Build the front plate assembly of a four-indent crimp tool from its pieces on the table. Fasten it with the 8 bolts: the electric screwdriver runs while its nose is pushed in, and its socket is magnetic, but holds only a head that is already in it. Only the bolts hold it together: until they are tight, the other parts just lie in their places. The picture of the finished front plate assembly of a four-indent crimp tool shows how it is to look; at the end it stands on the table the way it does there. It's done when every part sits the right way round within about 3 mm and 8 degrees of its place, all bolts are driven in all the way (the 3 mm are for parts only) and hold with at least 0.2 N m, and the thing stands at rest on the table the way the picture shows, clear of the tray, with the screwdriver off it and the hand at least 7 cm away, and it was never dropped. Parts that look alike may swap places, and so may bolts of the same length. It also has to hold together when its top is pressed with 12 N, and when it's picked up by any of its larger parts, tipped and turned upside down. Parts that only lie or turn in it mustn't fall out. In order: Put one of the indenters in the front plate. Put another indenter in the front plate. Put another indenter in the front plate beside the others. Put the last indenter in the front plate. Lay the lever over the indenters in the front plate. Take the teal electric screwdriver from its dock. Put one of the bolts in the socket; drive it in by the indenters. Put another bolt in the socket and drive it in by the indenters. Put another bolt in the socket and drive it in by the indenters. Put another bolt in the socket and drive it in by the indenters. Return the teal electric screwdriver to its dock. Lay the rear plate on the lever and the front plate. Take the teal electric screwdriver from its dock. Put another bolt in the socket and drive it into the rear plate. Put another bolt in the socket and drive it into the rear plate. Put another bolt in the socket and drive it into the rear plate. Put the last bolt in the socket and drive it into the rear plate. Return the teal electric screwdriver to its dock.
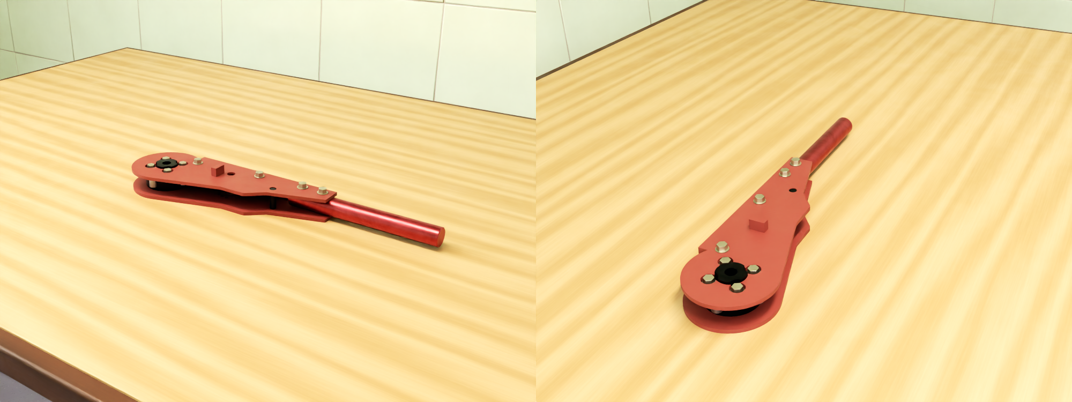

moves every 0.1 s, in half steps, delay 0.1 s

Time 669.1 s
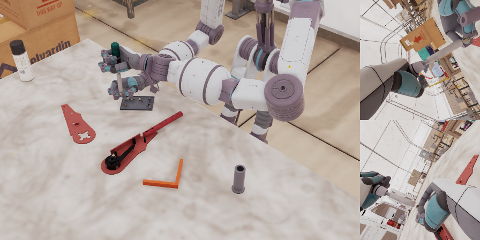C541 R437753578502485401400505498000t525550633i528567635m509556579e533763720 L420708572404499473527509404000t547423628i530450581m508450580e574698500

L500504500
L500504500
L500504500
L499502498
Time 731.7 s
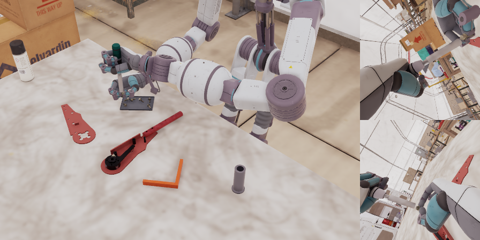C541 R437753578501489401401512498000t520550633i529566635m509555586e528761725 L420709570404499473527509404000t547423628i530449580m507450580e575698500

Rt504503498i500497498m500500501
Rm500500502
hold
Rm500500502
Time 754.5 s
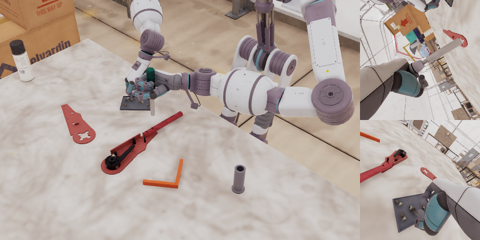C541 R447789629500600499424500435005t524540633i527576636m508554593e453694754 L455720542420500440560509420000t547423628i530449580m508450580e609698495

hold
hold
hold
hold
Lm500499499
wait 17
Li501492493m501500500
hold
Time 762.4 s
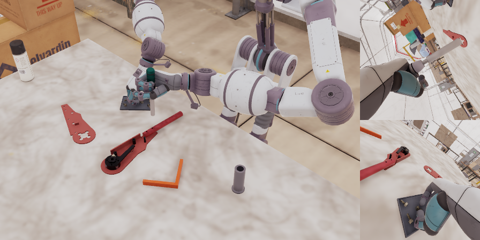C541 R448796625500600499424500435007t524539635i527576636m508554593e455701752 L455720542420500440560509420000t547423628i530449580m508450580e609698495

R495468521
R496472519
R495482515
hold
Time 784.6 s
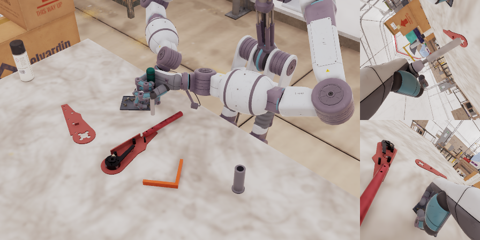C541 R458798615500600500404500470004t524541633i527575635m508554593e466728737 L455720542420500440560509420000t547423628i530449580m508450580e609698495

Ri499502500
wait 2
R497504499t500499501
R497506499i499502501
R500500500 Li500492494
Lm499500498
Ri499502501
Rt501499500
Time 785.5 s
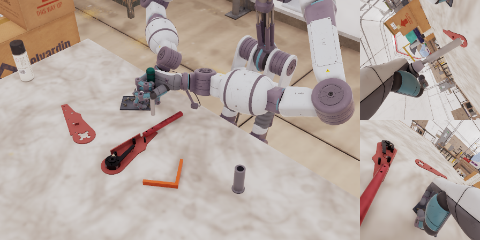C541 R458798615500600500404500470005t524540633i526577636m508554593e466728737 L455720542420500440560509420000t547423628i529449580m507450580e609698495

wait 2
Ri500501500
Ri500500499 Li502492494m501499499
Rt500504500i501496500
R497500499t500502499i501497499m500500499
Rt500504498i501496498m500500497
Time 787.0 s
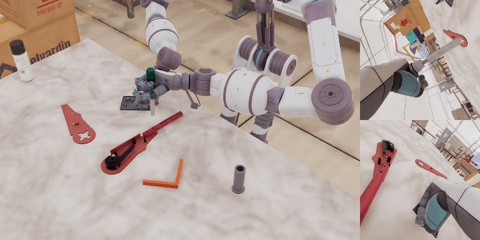C541 R458799615500600500404500470000t525547632i528569633m508554583e466728737 L455720542420500440560509420000t547423628i530449580m508450580e609698495

Rt500500501i500500501m500500496
Rt500499501i500501501m500501501 Li500492494m499500500
Rt500501500i500499500m500501503
Rt500499501i500501501m500500513
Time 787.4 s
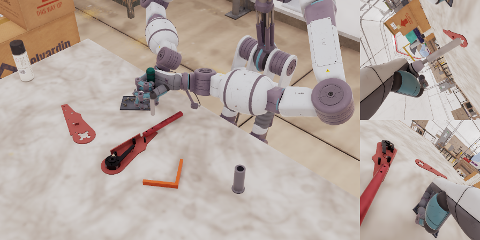C541 R458799615500600500404500470000t524547632i527569635m508555581e466728737 L455720542420500440560509420000t547423628i530449580m507450580e609698495

hold
Rm500498506
Rm500500503 Lm501500499
Li502492494
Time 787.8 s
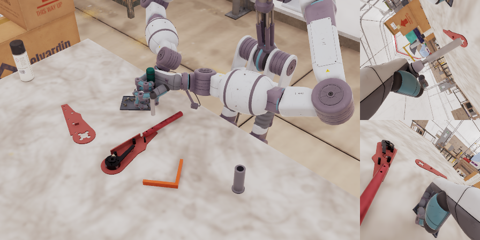C541 R458799615500600500404500470000t524547633i528570635m509553592e466728737 L455720542420500440560509420000t547423628i529449580m507450580e609698495

Rm500501501
Ri499501500
hold
Rt500501500i500499500
Rt500505500i501496500
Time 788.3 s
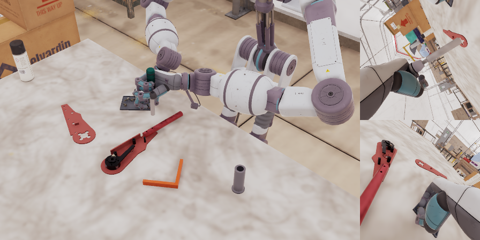C541 R458799615500600500404500470000t524547633i527570635m509554593e466728737 L455720542420500440560509420000t547423628i530449580m508450580e609698495

hold
R500502500t500500499i500499500
Rt500501498i500498498m500500499
Rt500503497i500496497m500499496
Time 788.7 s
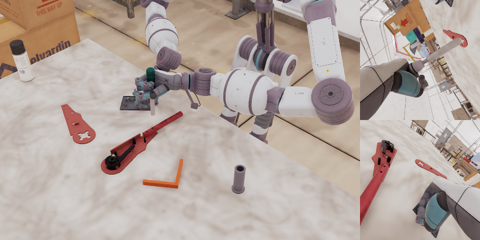C541 R458799615500600500404500470000t524548633i527568635m509554592e466728737 L455720542420500440560509420000t547423628i530449580m508450580e609698495

Rt501505498
R500500500i501496498m500500496
Rm500500496 Li500492494
Rm500500496 Lm499499499
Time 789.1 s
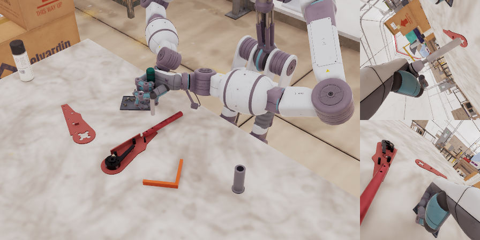C541 R458799615500600500404500470000t525549633i528568635m509554587e466728737 L455720542420500440560509420000t547423628i530449580m508450580e609698495

R500502500m500500496
Rm500500496 Li501492494
Rt500504498m500500496
Rm500500496
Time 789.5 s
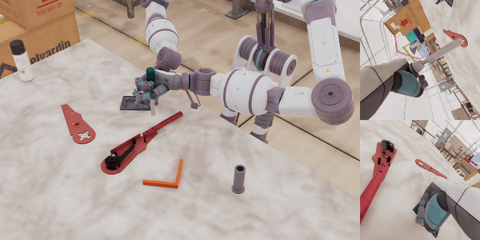C541 R458799615500600500404500470000t525549633i528568635m509554583e466728737 L455720542420500440560509420000t547423628i529449580m507450580e609698495

Rm500501497 Lm501500499
Re580554513
Rm500502499
Li502492494
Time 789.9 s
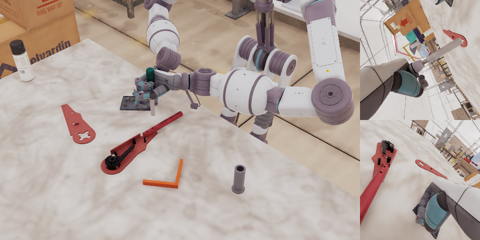C541 R457799615501600500404500471000t524549633i528568635m509555579e470731738 L455721542420500440560509420000t547423628i529449580m508450580e610698495

Rt500503499
Rt501504498i501495497
hold
hold
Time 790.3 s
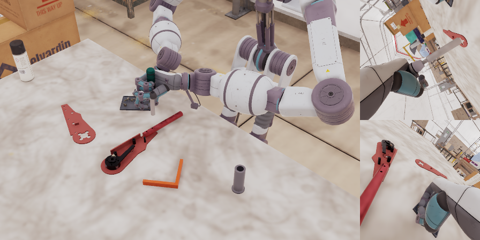C541 R458799615500600500404500470000t524549632i528568635m509556579e476735739 L455720542420500440560509420000t547423628i530449580m508450580e609698495

hold
hold
R500498500t501505498i501494497m500500501
R500490500m500499503
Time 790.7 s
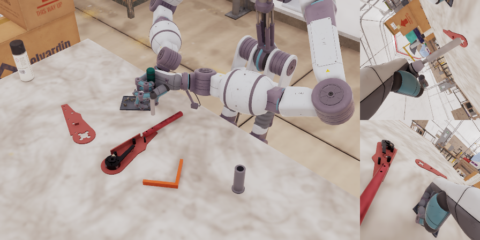C541 R458799615500600500404500470000t525549632i528568635m509556579e476735739 L455720542420500440560509420000t547423628i530449580m508450580e609698495

R500480500m500499504
R502466499t501506497i501493496m500499504
R502452499501498502500t501507497m500500503 Li500492494m499500498
R498440494503492503500i501492496
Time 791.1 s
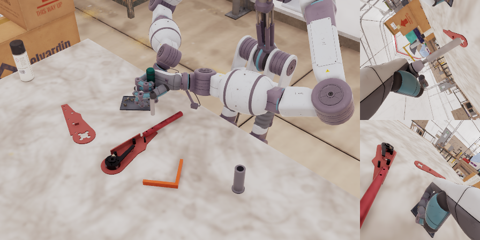C541 R458792615499600500405499470000t525549633i528568635m509555584e475734739 L455720542420500440560509420000t547423628i530449580m508450580e609698495

R496440489508484505500t501508496
R494456483512474508500i502491495e461482481
R490472480515468511500t501509496i502490495
R488480479516466513500t501510495i502490494
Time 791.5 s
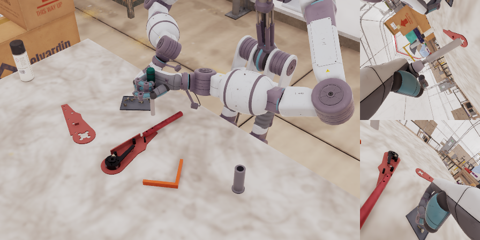C541 R456783613493600507411496455000t525549633i528568635m509555584e468731736 L455721542420500440560509420000t547423628i529449580m507450580e609699495

R491480478516464513500i502489494m500500499 Lm501500499
R494482479516464513500t501511494i502489493
R494484479516466513500t501512494i502488493 Li502492494
R492484479515466511500t502512494m500500499
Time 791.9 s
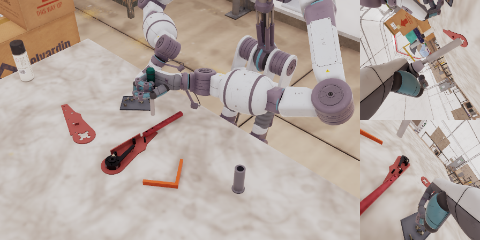C541 R454780609482597514423495436000t524549633i527568635m509555584e463729733 L455720542420499440560509420000t547423628i529449580m508450580e609698495

R492484479515464511500t502513493i503487492 Lm500499500
R490484480514464514500m500500499e469476486
R493484481512466515500t502514493m500500499
R493484481510466515500i503486491
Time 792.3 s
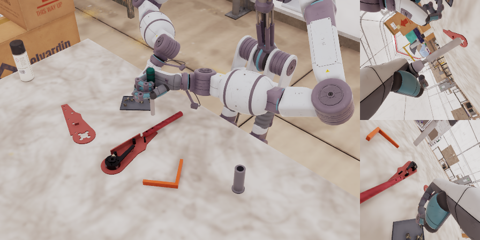C541 R452776604466592518445496417000t524549633i527568635m509555582e456724729 L455720542420500440560509420000t547423628i530449580m508450580e609698495

R494484483510464515500t502515492i503485491m500500499
R493482481509464518500i503485490m500500499
R493482481505464519500t503516491i503484490
R494484483503466518500i503484489m500500499
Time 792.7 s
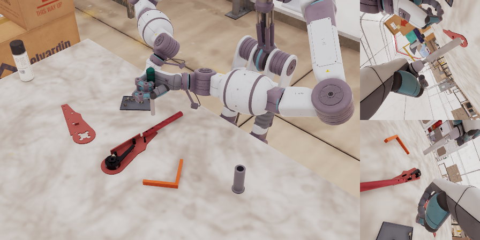C541 R450772600451586513468496405000t524549633i528568636m509555581e452720728 L455720542420500440560509420000t547423628i530449580m508450580e609698495

R492484486503466518500i503483489 Lm500500499
R492484486503464518500t503517490m500501499 Li500492494
R492484484501464521500m500501499e480462516
R492486486501464519500t503518489i504482488
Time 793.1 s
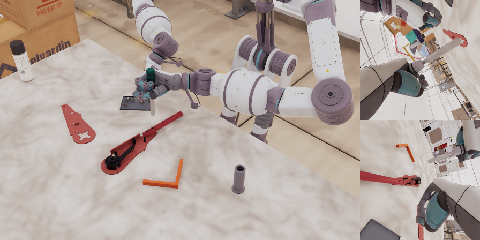C541 R448769597439579503490495401000t524549633i528568636m509556580e450716730 L455720542420500440560509420000t547423628i530449580m508450580e609698495

R491486486499466520500m500500499
R491484486499466520500
R489484487499464520500m500500499 Lm499500498
R489486487496464519500
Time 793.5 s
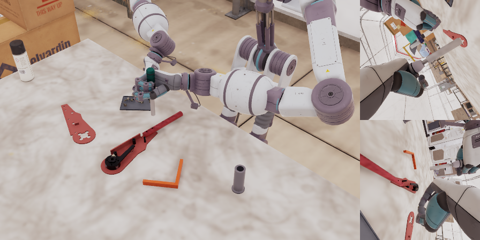C541 R446765593429569486515496401000t524550633i527568636m509556579e447709733 L455720542420500440560509420000t547423628i529449580m508450580e609698495

R487486488494464519500 L499498503i502492494
R489486487494464517500 L490494508501502497500
R487484488492464518500 L479486517501506497500
R487486488489464517500 L467478525499510498500m501499499
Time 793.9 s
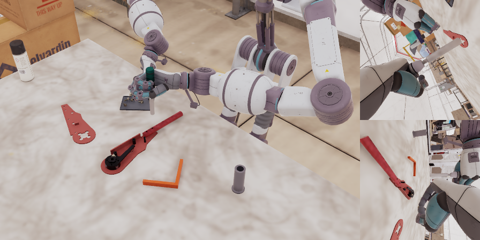C541 R443762590427559466540496408000t524550633i527568636m509556579e445701738 L454720543419500441559509420000t547423628i530449580m507450580e609698495

R487488488489464515500 L456472536499514498500e454484496
R484486487487464516500 L445464547499518498500e438476496
R484484487484464515500 L439458553501520497500
R484486487486464514500 L436456556501520497500e425464499
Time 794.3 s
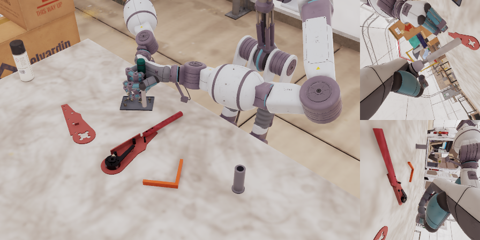C541 R441758586432546443562495421000t524550633i527568636m509556579e445695742 L444714551414499449551508414000t547423628i530449580m508450580e600696494

R484486485486464514500 L435454559499520498500
R483486483484464515500 L434454557499520496500m500499500
R484492487486464514500 L434460557500522496500e422460504
R482488487487466516500 L433458553500520496500i500492494
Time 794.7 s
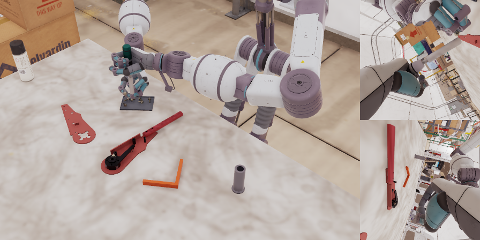C541 R438754581447531421582495443000t524550633i527568635m509556579e452704746 L428704564407500463537506407000t547423628i530449580m508450580e580688495

R482486487486468514500 L440474546499518498500
R487488488487474511500 L460504530499512498500
R492494490492482507500 L482536515501508497500m500500499
R497494493496492506500 L497536503
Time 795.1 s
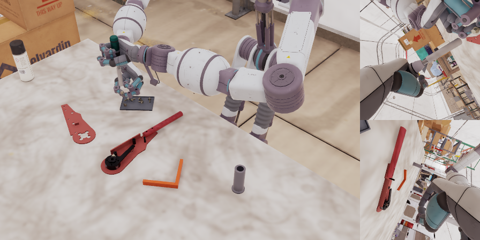C541 R436752579461521410591498460000t524550633i527568635m509556579e457713744 L419704572404501472528506404000t547423628i529449580m508450581e571689498

L502524499
L502510499
Li502492494
hold
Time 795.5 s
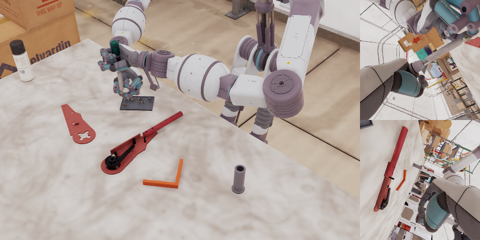C541 R436751578461520410592499461000t524550633i527568635m509556579e457713744 L419707572404501473527506404000t547423628i530449580m508450580e572693499

L499500498499500498500
hold
Lm500500498
hold
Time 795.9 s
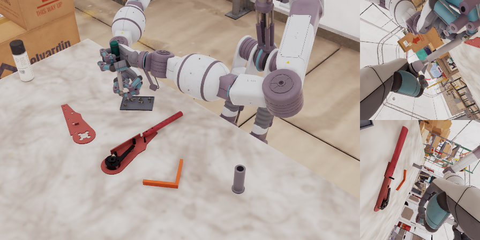C541 R436751578461520410592499460000t524550633i527568635m509556579e457713744 L419707572404501473527505404000t547423628i530449580m508450580e572692499

hold
hold
hold
Lm499500499
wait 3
Li500492494m500499500
hold
Lm501499500
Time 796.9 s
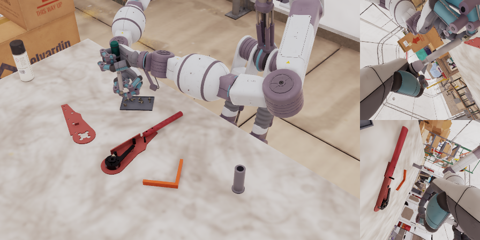C541 R436751578461520410592499460000t524550633i527568635m509556579e457713744 L419707572404501473527505404000t547423628i530449580m507450580e572692499

hold
hold
Lm500500499
Li502492494
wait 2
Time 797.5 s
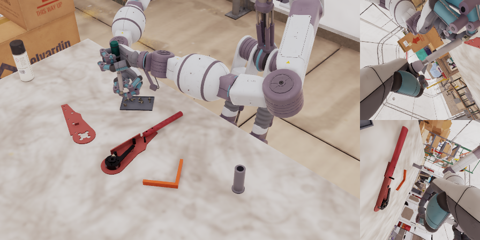C541 R436751578461520410592499460000t524550633i527568635m509556579e457713744 L419707572404501473527505404000t547423628i530449580m508450580e572692499

hold
hold
Lm500500499
Ri504482487
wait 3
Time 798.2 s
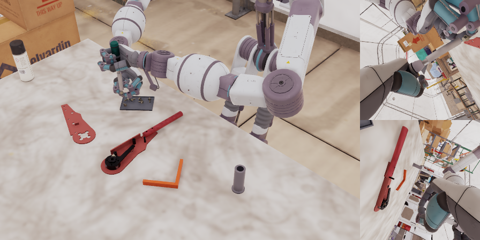C541 R436751578461520410592499460000t524550633i528568635m509556579e457713744 L419707572404501473527505404000t547423628i530449580m508450580e572692499

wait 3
Li500492494
hold
hold
Lm500499498
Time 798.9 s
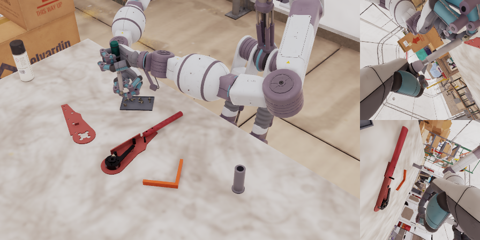C541 R436751578461520410592499460000t524550633i528568635m509556579e457713744 L419707572404501473527505404000t547423628i529449580m508450580e572692499

hold
hold
hold
Li502492494m500500499
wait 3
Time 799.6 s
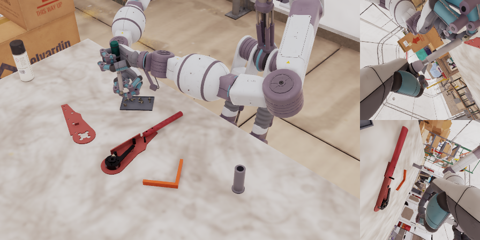C541 R436751578461520410592499460000t524550633i528568635m509556579e457713744 L419707572404501473527505404000t547423628i530449580m508450580e572692499

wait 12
Li500492494m500499500
hold
hold
Lm500500499
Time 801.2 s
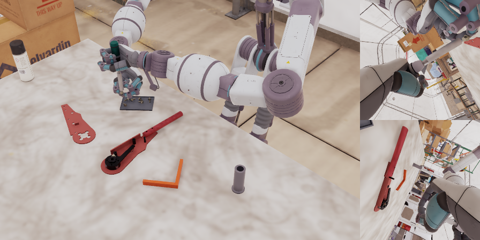C541 R436751578461520410592499460000t524550633i528568635m509556579e457713744 L419707572404501473527505404000t547423628i529449580m508450581e572692499

L499500498
L499502496
L499504496i502492494
L499506498e501500502
L500504500
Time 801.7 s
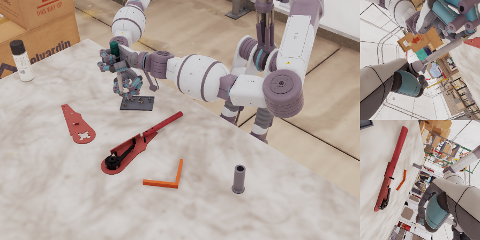C541 R436751578461520410592499460000t524550633i528568635m509556579e457713744 L419708571404501473527505404000t547423628i530449580m508450580e573693499

L501504502
R500500500 L501506502
hold
L500502500
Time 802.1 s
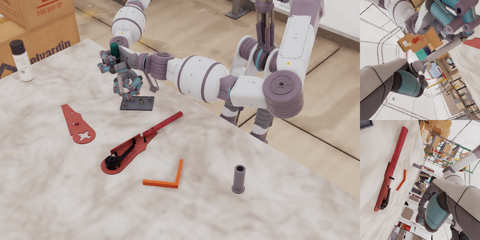C541 R436751578461520410592499460000t524550633i528568635m509556579e457713744 L419709571404501473527505404000t547423628i530449580m508450580e573694500

L500504500
hold
Rt503518490 L500504500500500500500
L502504499
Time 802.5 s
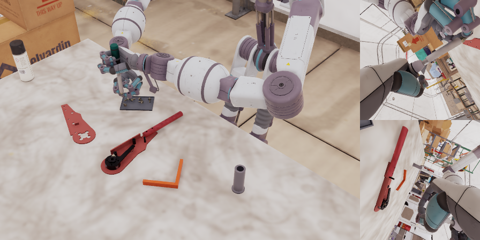C541 R436751578461520410592499460000t525550633i528568635m509556579e457713744 L418710571404501473527505404000t547423628i530449580m508450580e573695500

hold
hold
hold
hold
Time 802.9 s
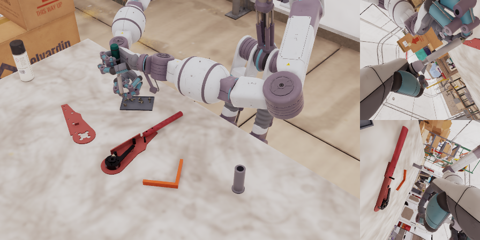C541 R436752578461520410592499460000t525550633i528568636m509556579e457713744 L419710571404501473527505404000t547423628i530449580m508450580e573695500

hold
hold
Ri504481487 Li501492494
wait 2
Lm501500499
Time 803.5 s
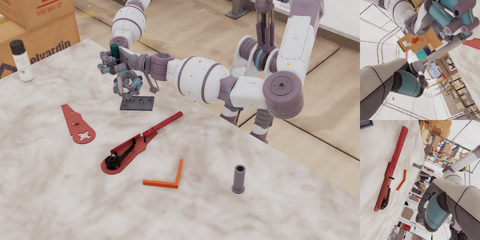C541 R436752578461520410592499460000t525550633i527568636m509556579e457713744 L419710571404501473527505404000t547423628i530449580m508450580e573695500

hold
hold
Lm500500499
hold
hold
hold
Lm499500499
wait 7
Lm501499499
hold
hold
hold
hold
hold
Rt502517490
L500504500e501510504
L500506500m499500500e501512504
L500508500e501514504
L500506500499500503500e501512504
hold
